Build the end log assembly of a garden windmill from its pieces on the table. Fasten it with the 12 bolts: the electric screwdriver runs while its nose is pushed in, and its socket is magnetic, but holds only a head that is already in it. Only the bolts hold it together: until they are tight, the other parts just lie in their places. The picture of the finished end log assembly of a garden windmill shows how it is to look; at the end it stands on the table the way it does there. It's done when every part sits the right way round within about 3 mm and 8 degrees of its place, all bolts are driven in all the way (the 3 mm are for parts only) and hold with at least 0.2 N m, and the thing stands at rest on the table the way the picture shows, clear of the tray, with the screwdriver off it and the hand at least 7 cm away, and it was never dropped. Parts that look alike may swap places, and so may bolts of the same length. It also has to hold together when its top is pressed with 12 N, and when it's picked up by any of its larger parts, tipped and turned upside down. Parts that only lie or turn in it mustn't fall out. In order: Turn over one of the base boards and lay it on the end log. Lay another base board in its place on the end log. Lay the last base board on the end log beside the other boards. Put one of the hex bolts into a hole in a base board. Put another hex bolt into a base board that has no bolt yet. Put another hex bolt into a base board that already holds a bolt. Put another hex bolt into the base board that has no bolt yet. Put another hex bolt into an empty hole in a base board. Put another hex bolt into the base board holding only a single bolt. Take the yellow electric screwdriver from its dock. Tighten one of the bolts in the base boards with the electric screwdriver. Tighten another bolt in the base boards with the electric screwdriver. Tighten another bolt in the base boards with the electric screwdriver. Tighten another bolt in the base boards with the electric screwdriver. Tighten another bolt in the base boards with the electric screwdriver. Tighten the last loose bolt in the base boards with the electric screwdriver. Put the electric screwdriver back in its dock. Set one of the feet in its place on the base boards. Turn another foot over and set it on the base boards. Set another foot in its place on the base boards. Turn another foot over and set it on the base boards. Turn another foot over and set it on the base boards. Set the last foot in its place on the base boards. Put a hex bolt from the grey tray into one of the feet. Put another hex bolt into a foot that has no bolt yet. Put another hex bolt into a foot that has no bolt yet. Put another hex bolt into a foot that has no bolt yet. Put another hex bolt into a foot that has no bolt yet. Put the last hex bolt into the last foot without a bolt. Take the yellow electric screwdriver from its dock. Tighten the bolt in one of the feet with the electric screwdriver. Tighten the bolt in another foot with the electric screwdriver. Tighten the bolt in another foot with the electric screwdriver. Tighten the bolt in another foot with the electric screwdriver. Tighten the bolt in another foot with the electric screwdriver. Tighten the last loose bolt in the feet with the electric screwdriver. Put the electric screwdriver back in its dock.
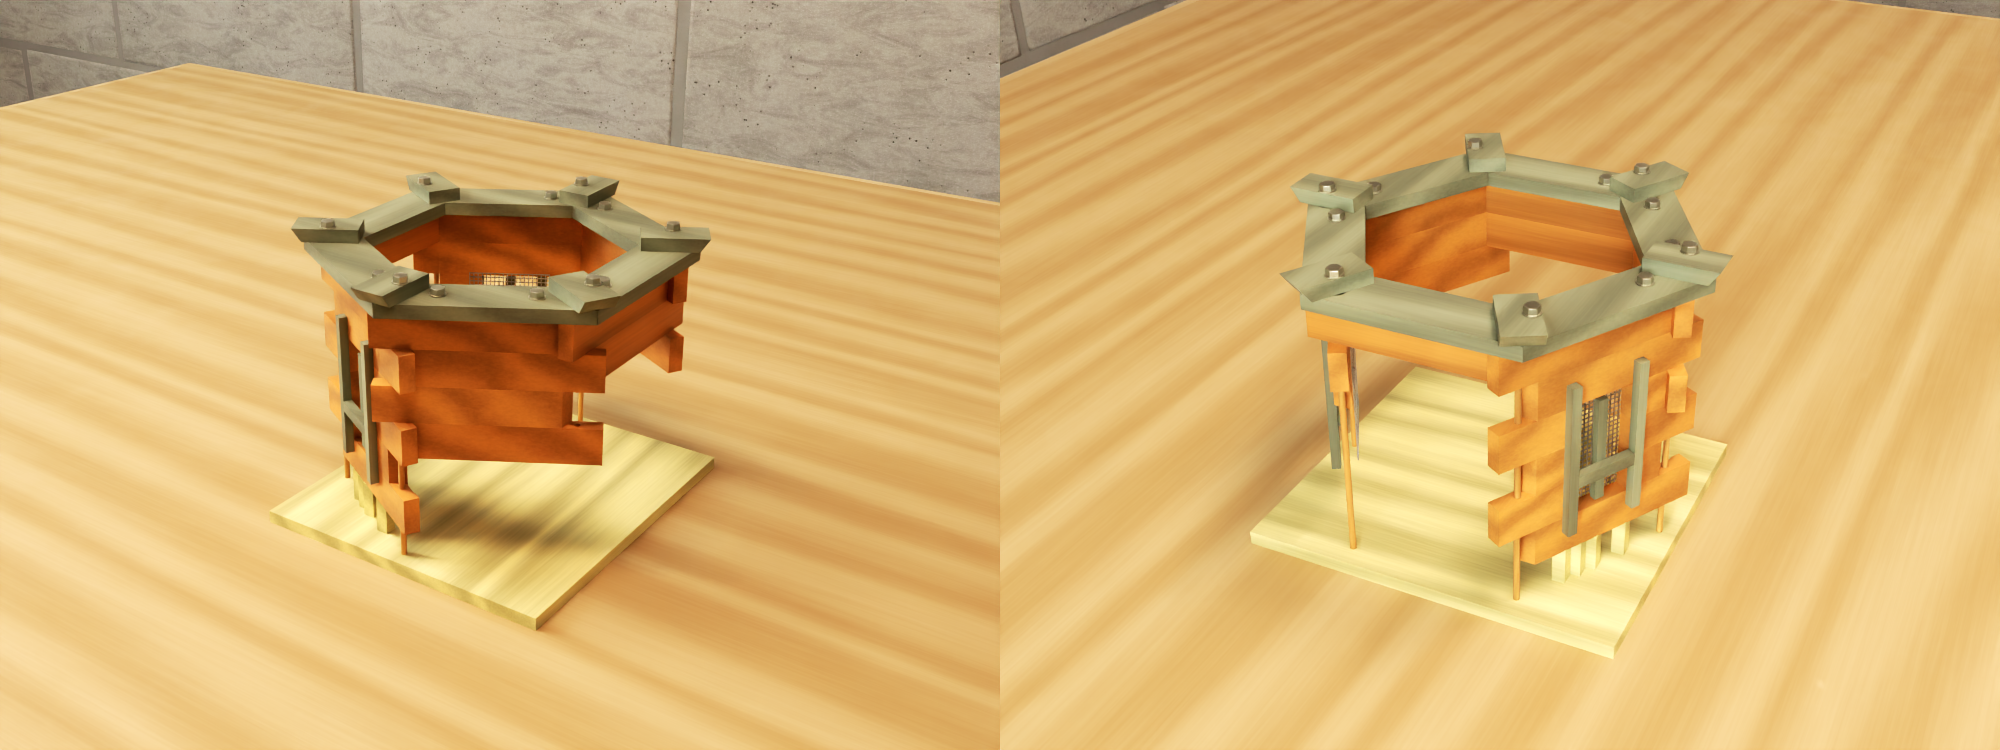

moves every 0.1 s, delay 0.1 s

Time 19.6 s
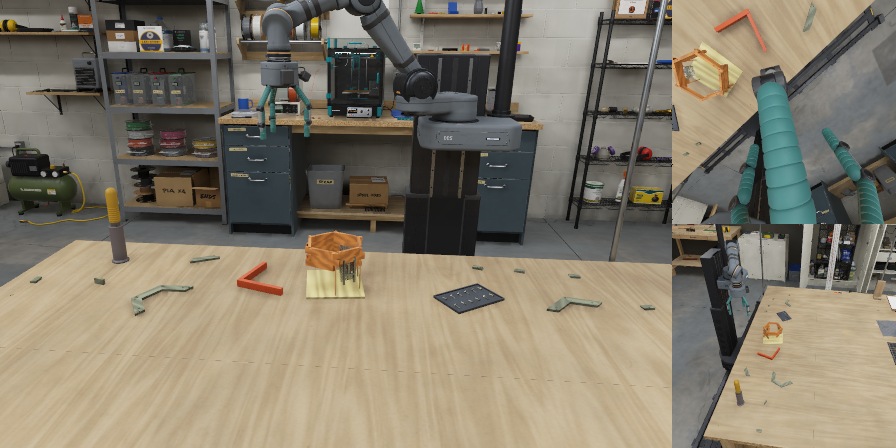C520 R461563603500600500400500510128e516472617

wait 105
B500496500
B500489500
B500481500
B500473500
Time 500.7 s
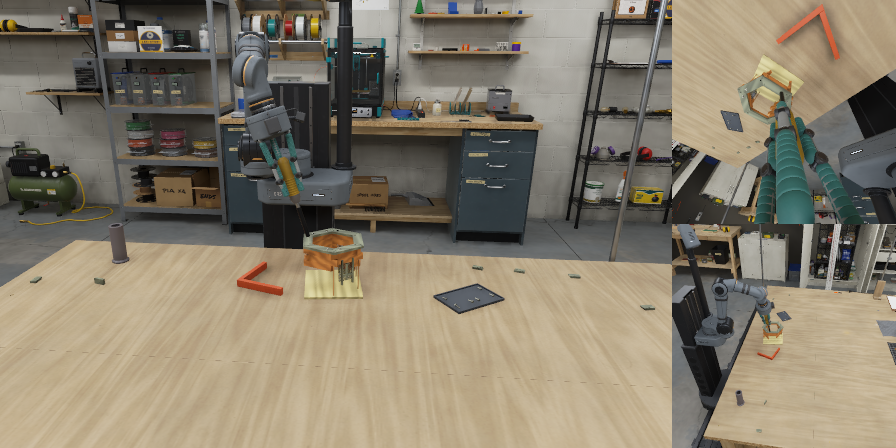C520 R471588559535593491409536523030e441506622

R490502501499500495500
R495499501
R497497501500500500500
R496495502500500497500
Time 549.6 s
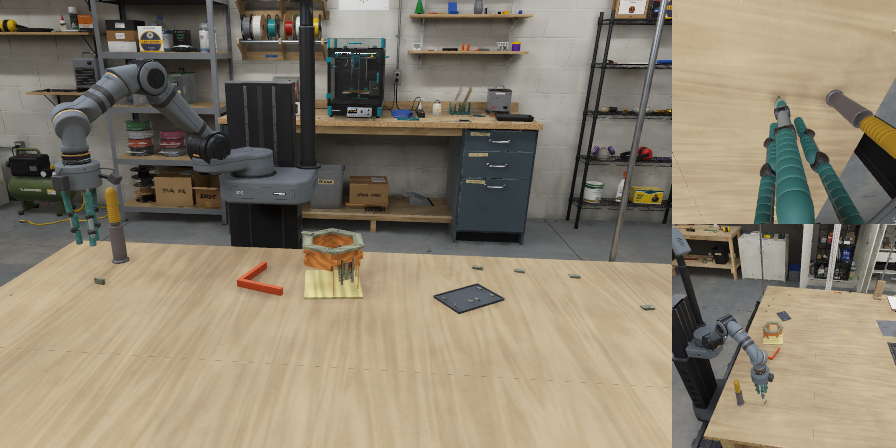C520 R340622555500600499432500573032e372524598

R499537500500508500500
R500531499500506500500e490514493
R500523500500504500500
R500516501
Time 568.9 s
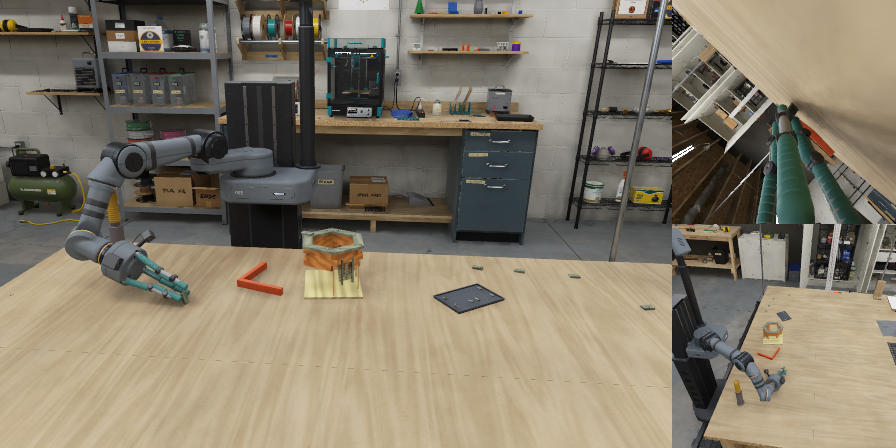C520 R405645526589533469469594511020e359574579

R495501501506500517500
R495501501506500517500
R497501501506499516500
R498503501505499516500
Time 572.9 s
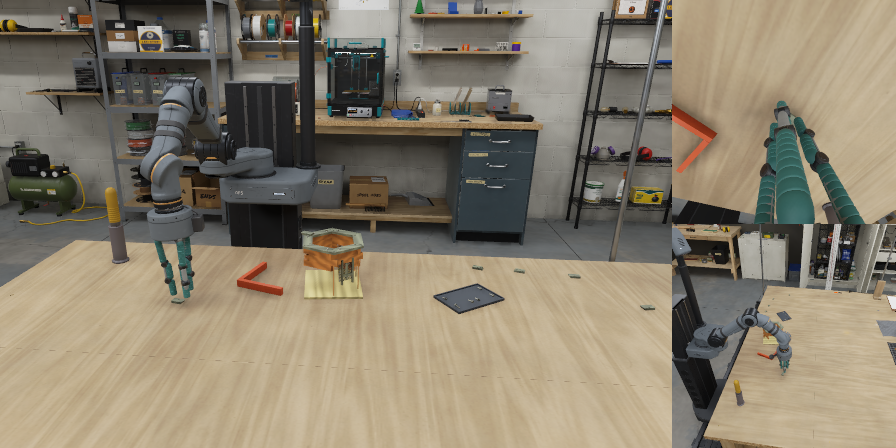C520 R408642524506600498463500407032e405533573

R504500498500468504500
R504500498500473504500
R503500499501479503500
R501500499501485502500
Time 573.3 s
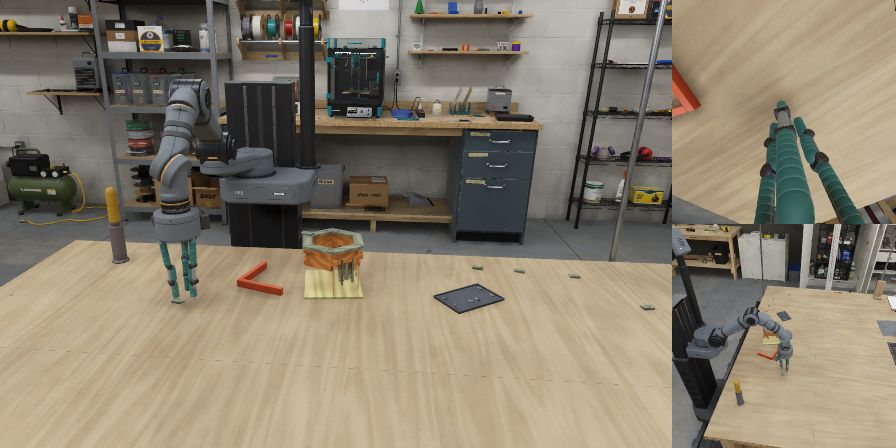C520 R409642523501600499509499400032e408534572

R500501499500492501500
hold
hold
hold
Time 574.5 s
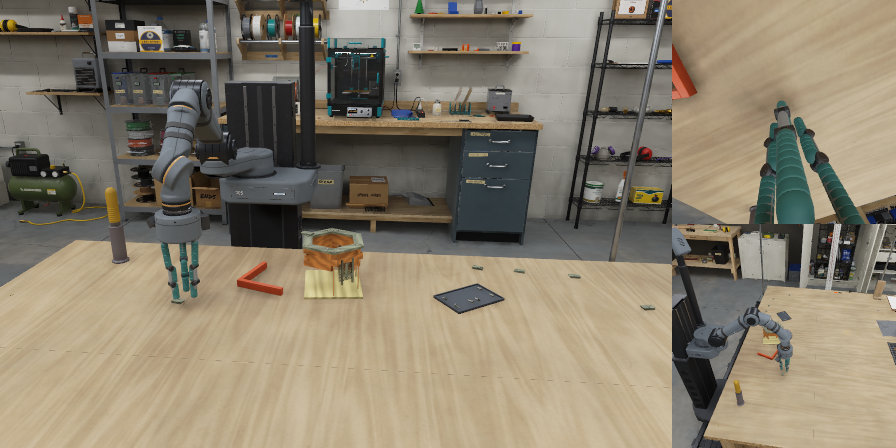C520 R408643524500600500520500402032e409535572

R494514504500499500500
R498510502
hold
hold
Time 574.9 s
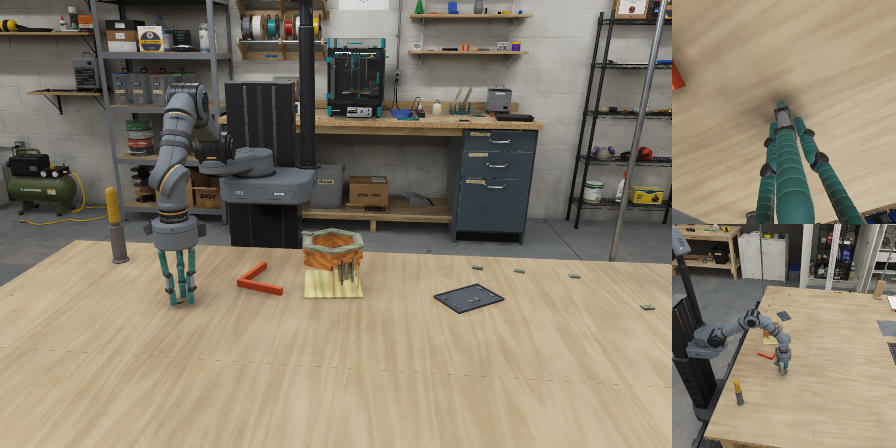C520 R406648525500600500522500402032e407537571

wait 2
R500501500
R500502500
R500503500
R500503500
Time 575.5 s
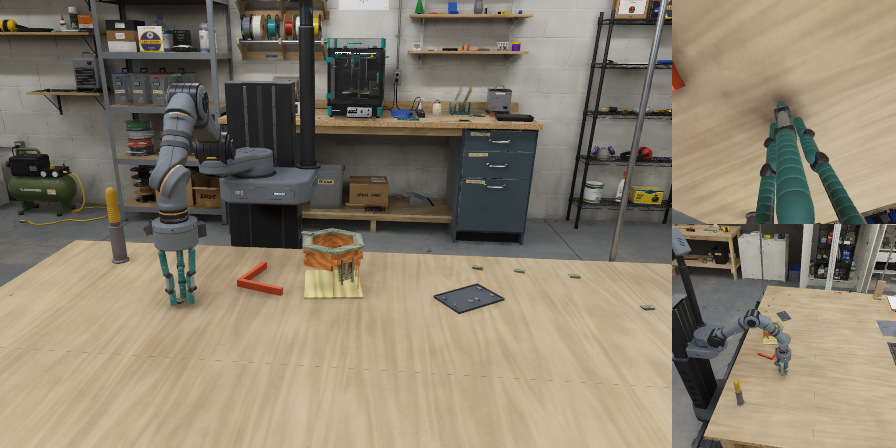C520 R406648526500600500522500402032e407537571

R500503500
R500502500
R500500500
hold
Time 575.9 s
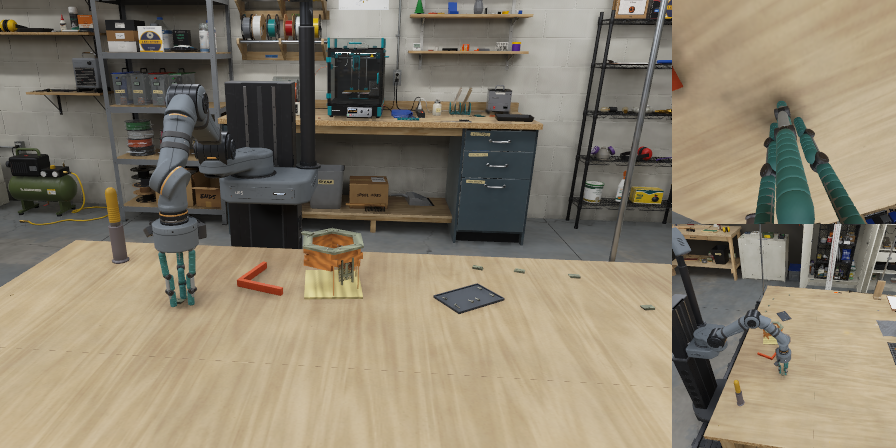C520 R406649525500600500522500402032e407537571

hold
hold
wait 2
R500500500500500500483
hold
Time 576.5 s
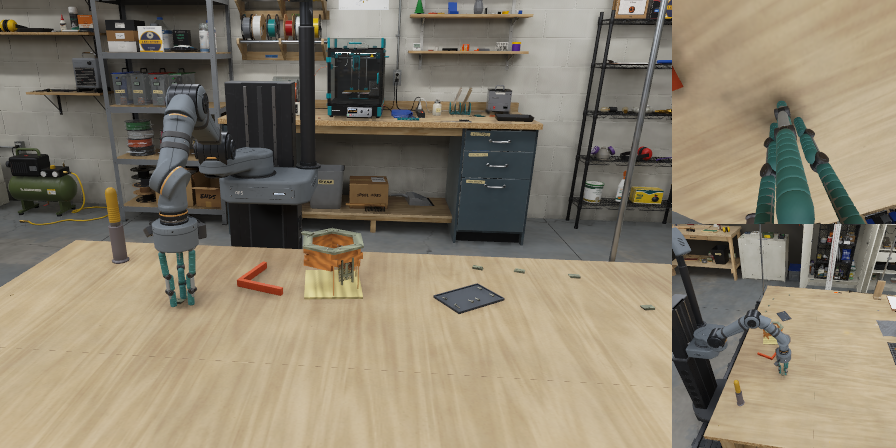C520 R406649525500600500522500402032e407537571

hold
hold
hold
hold
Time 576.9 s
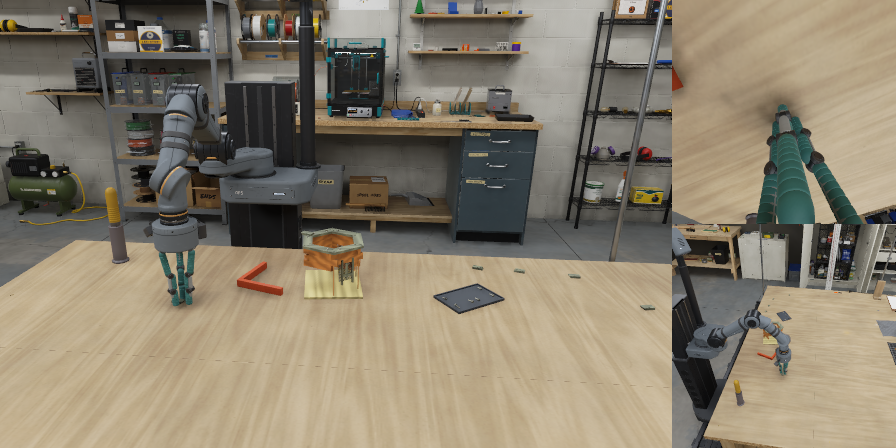C520 R406649525500600500522500402020e407537571

R500500500500500500494
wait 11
R500493500
R501483499500501500500
R510476497500505500500
R523474495500511500500
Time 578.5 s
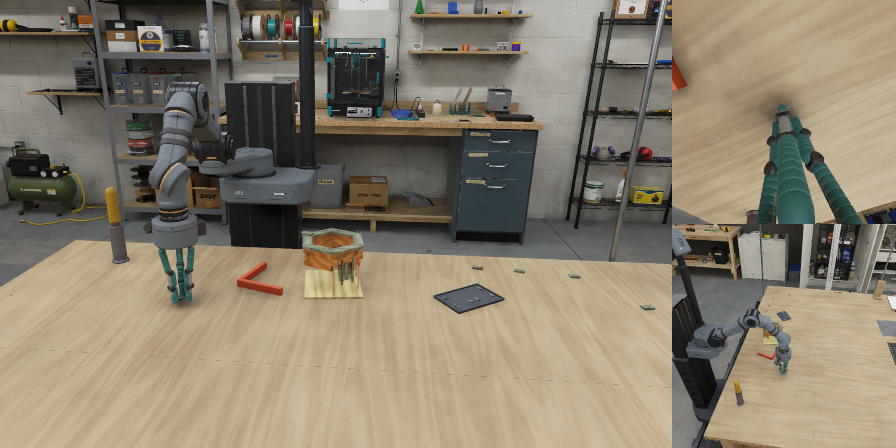C520 R406646525500600499521499402020e407535572

R534475493501514500500
R541476493501516500500
R544476493500517500500
R546476493500517500500
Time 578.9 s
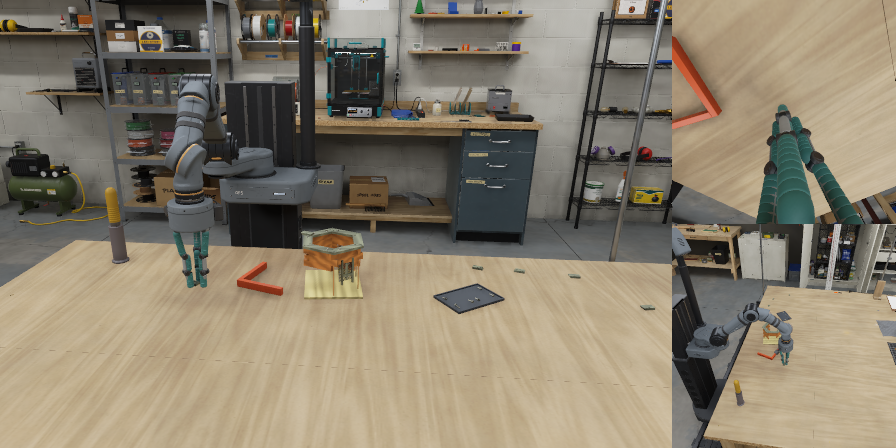C520 R419635522500600500501500400020e415531573

R546477494500517500500
R545478496500517500500
R544478500500516500500
R544477503500517499500
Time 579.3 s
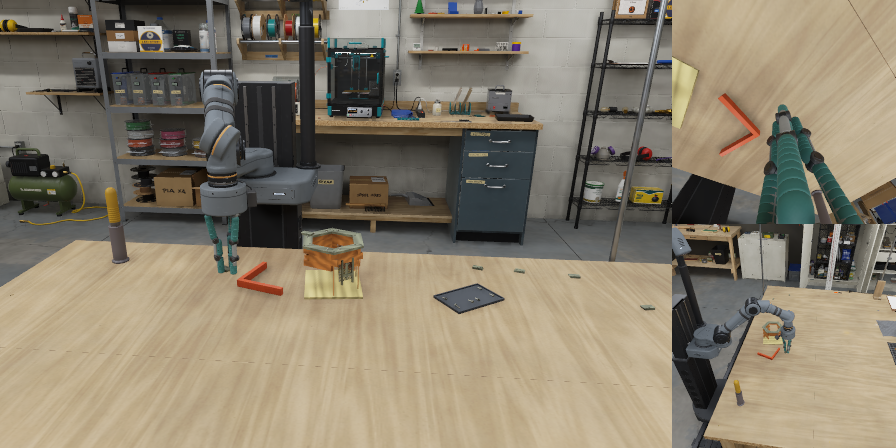C520 R439624520500600500475500403020e428529574

R545476503500517500500
R545475503500517500500
R546478504500517500500
R546481505500517500500
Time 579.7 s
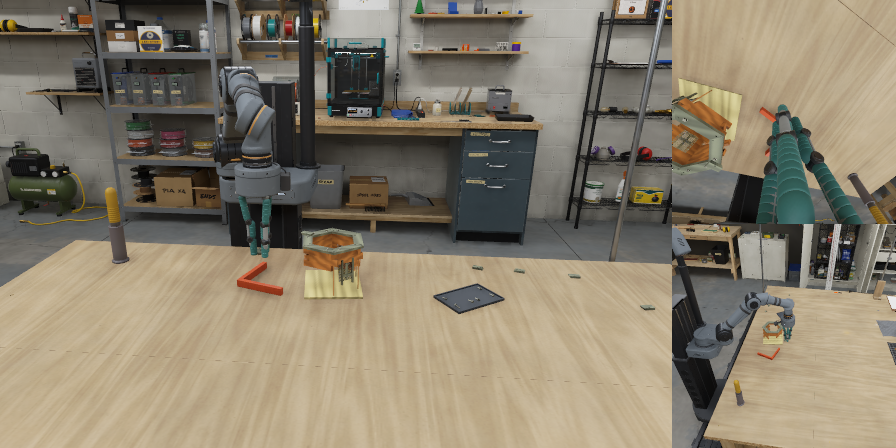C520 R459614521500600500451500413020e440527575

R548488507500516500500
R549495510500516500500
R548499512500516500500
R546500514500516499500
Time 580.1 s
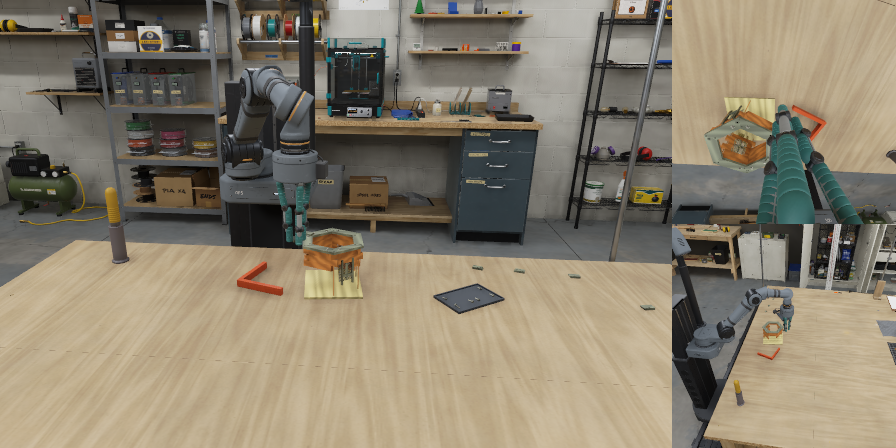C520 R480608524500600500431500428020e454528576

R538505513500515499500
R529511510500512500500
R518515506500507500500
R508516501500503499500
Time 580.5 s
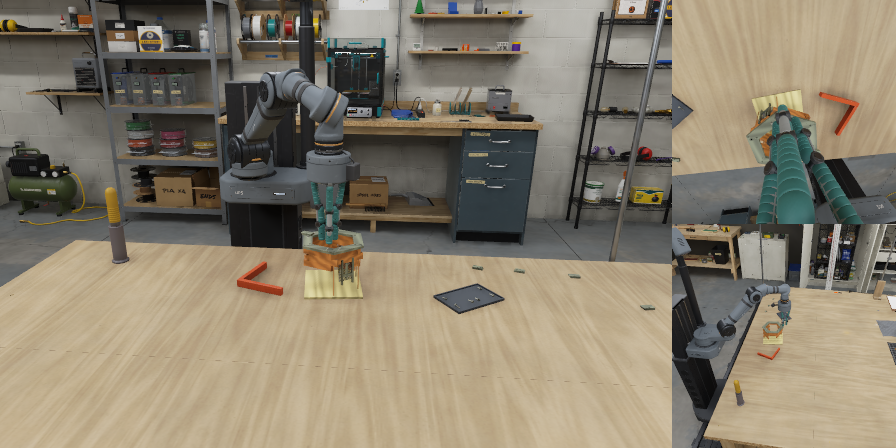C520 R496610529500600500417500445020e464531578

R501511499
R498504499
hold
hold
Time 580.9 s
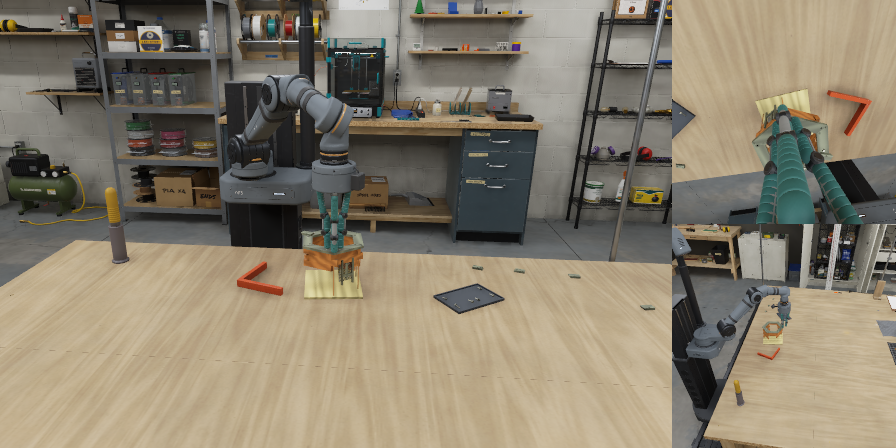C520 R498615529500600500415500447020e465532577

hold
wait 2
R501501500
R501502500
R501502500
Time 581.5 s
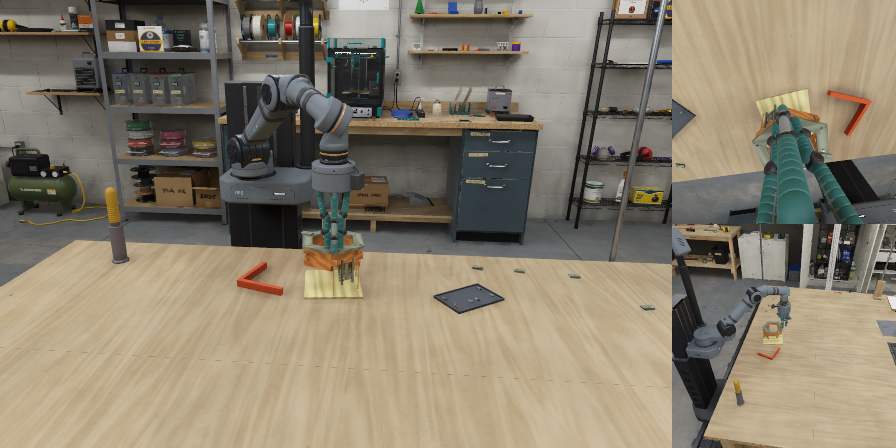C520 R498615529501600500415500447020e465532577

R500502500
hold
hold
R500501500
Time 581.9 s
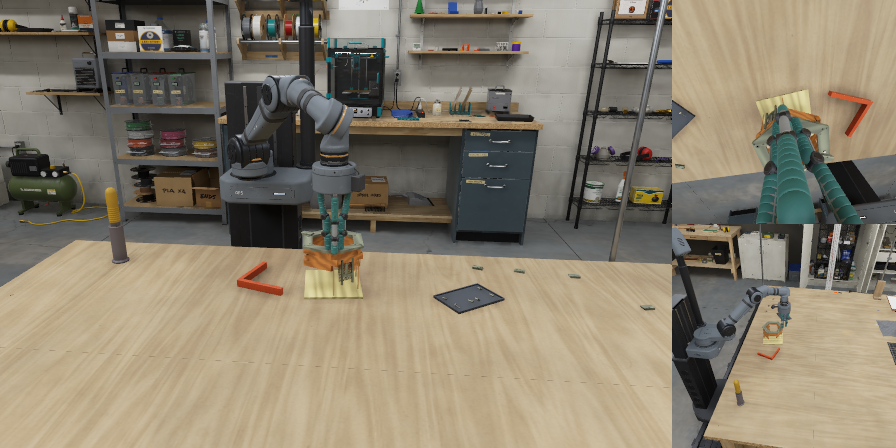C520 R499616529501600500415501447020e466532577

R500502500
hold
R500501500
R500502500
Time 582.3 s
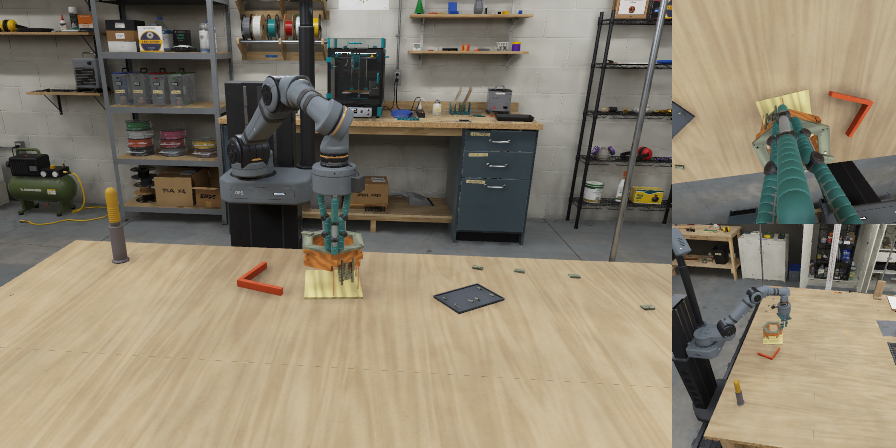C520 R499616529501600500415501447020e466532577

R500502500
R500502500
R500502500
hold
R500502500
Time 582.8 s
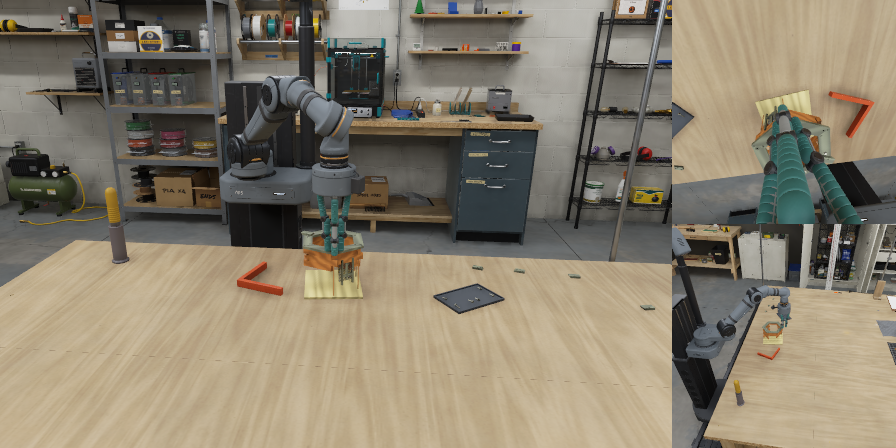C520 R499617529500600500415500447020e466532577

hold
hold
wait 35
R500500500500500500514
R500500500500500500509
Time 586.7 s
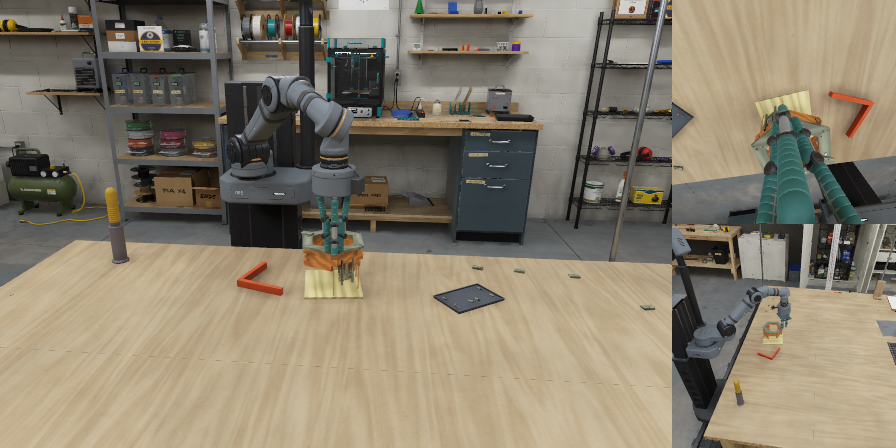C520 R499617529500600500415500447019e466532577

hold
hold
hold
R500498499
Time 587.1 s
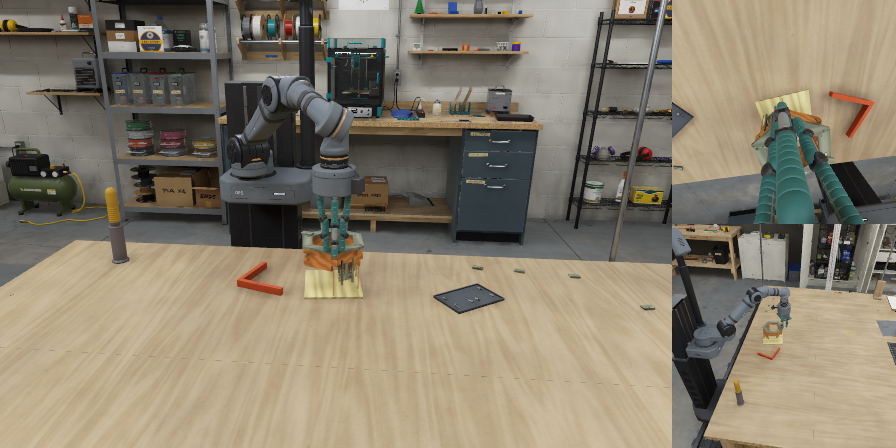C520 R499617529500600500415500447029e466532577

R500494500
R500490501
R500486500
R500482500
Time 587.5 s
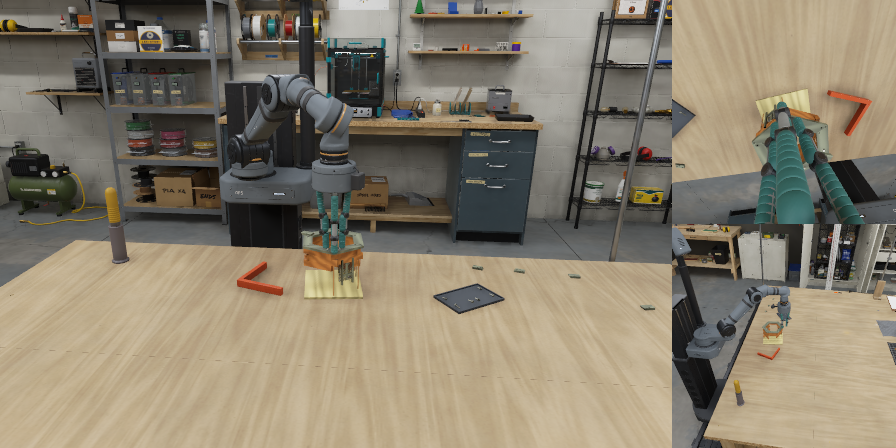C520 R498614529500600500415500447029e465532577

R500482500
R500485499
R500491500
R500496500
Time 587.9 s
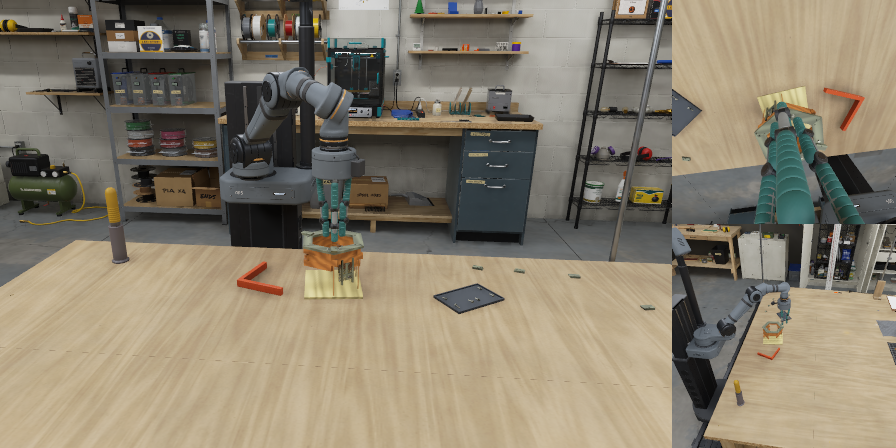C520 R499607529501600500415501447029e466530578

hold
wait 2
B500501500
B500505500
B500511500
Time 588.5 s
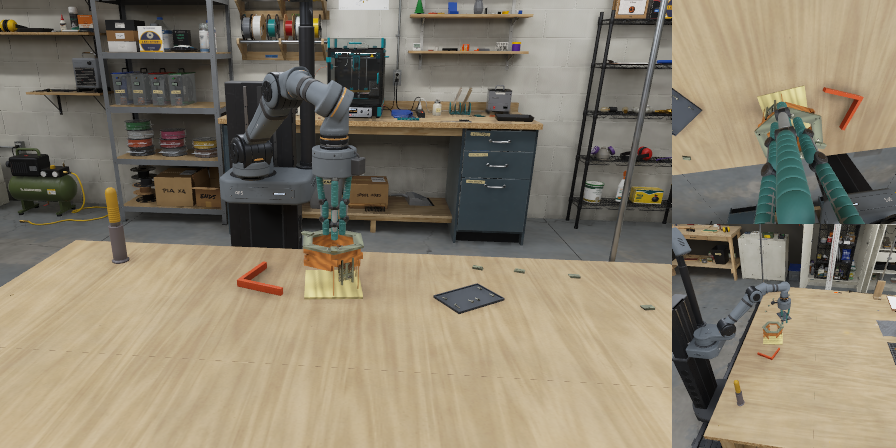C520 R499606529500600500415500447029e466530578

B500518500
B500524500
B500530500
B500535501
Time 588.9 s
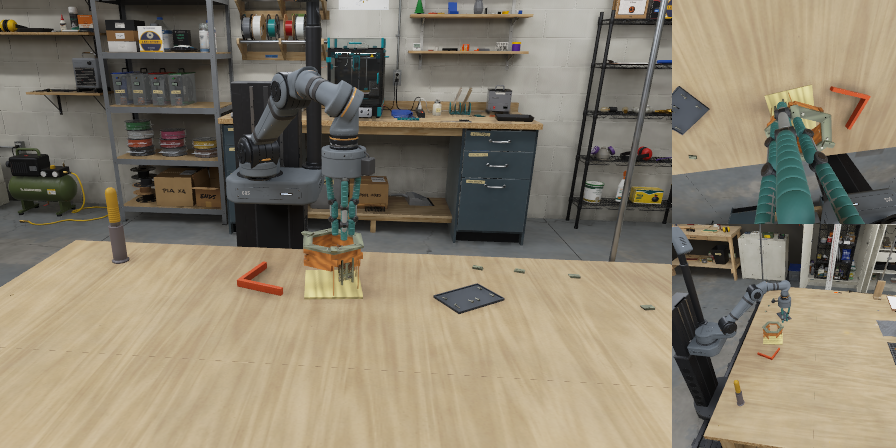C520 R506606529501600500415501447029e473530578

B500541501
B501546500
B501551500
B500555500
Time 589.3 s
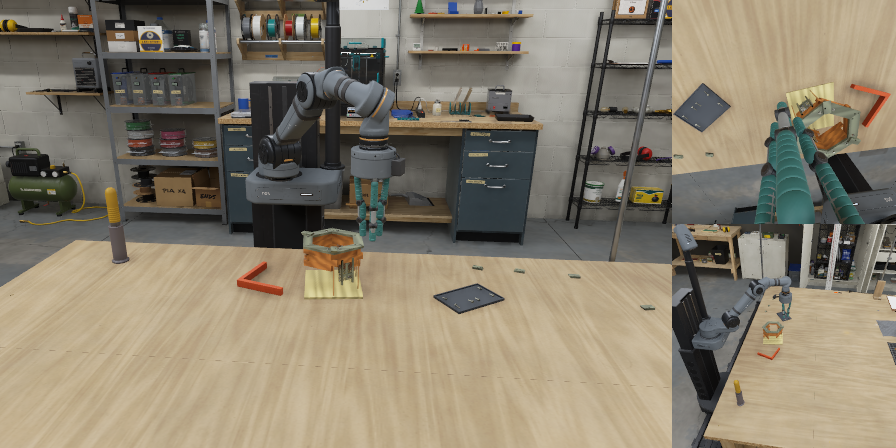C520 R523606527501600500415500447029e490530576

B500559501
B501562501
B501565501
R500501499 B500568500
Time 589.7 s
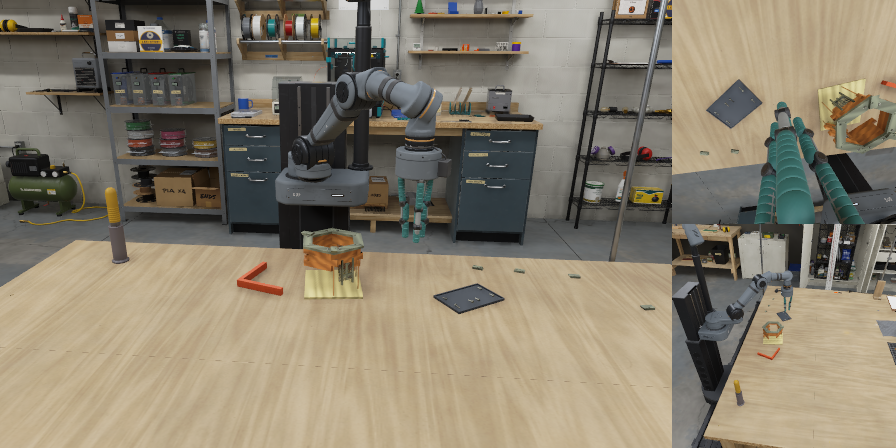C520 R549606525500600500415500447029e516530574

B500570500
B501572501
B501573501
B501573501
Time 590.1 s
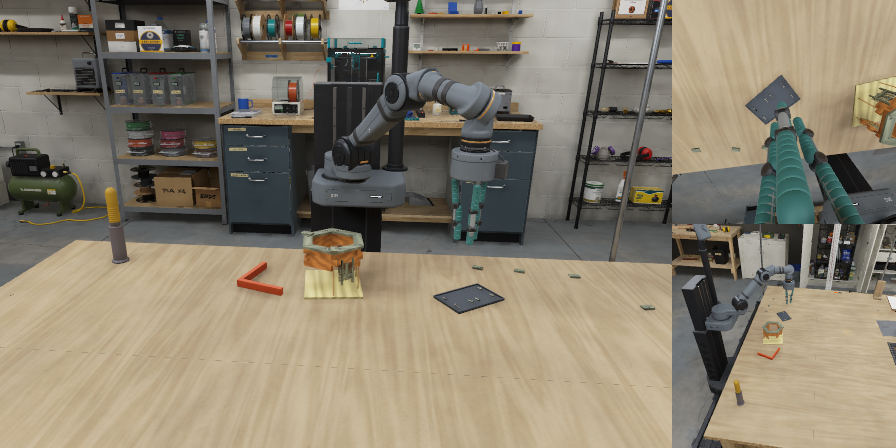C520 R579606522500600500415500447029e547530571

B501572500
B501572500
B501571501
B501570501
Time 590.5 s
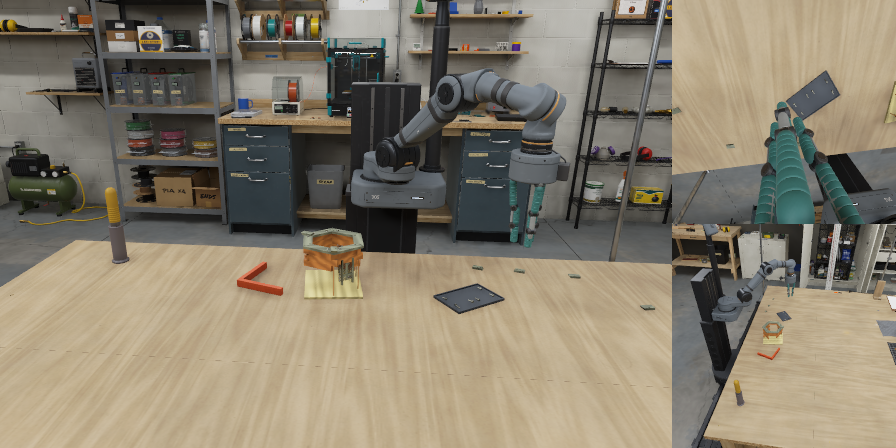C520 R611606519500600500416500446029e578530568

B501567501
B501564500
B501561500
B500558500
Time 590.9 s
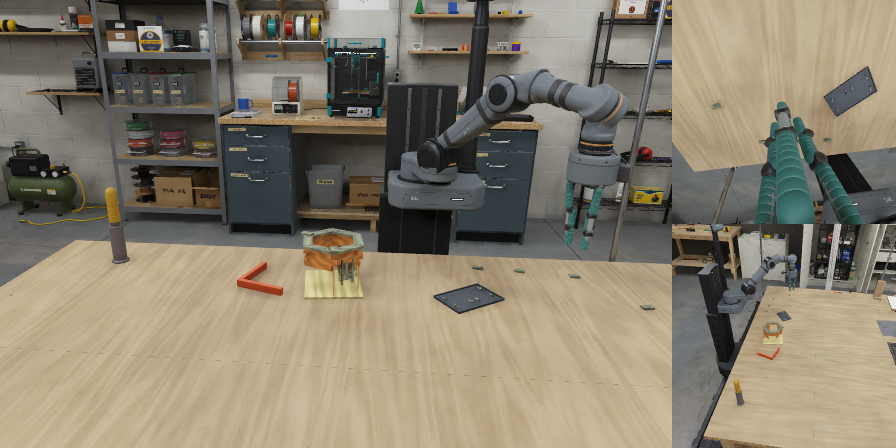C520 R641606516500600500416500446029e608530565

B500554501
B501549501
B501544500
B501539500
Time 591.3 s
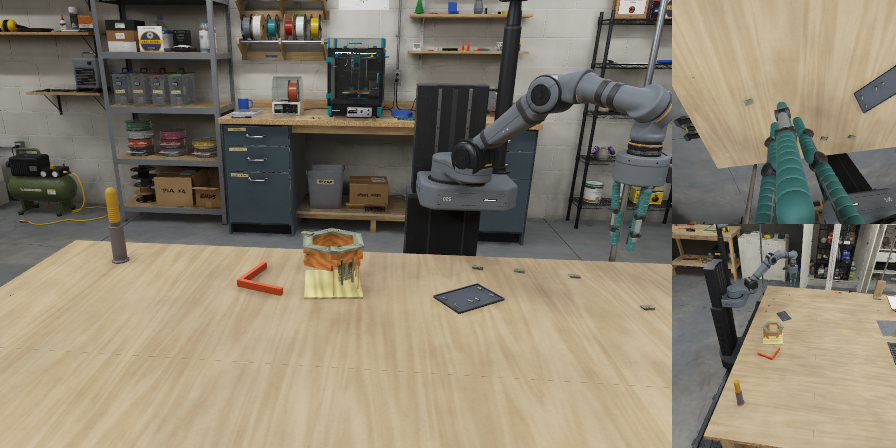C520 R666606514500600500416500446029e632530563

B501533500
B500528501
B500522500
B501516500
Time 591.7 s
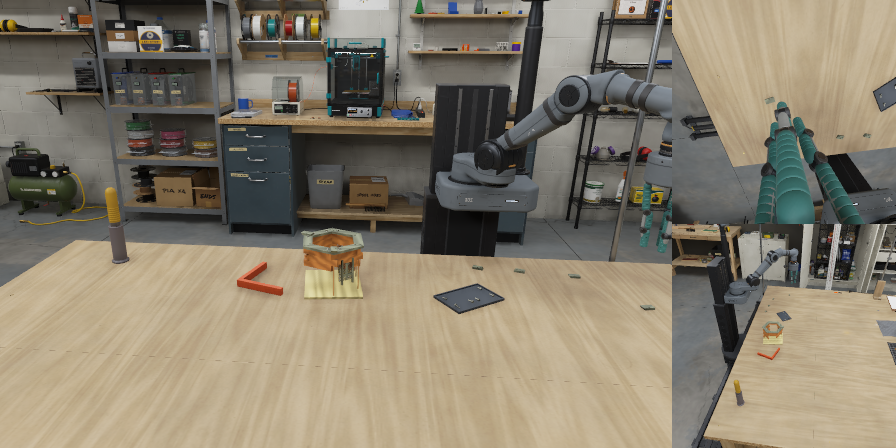C520 R680607513500600500416500446029e647530562

B500509500
hold
hold
hold
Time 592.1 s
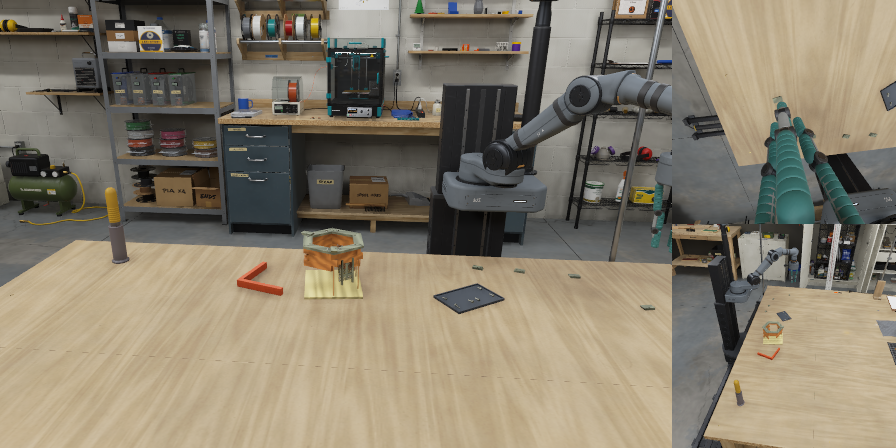C520 R685607513500600500416500446029e652530561

hold
hold
hold
hold
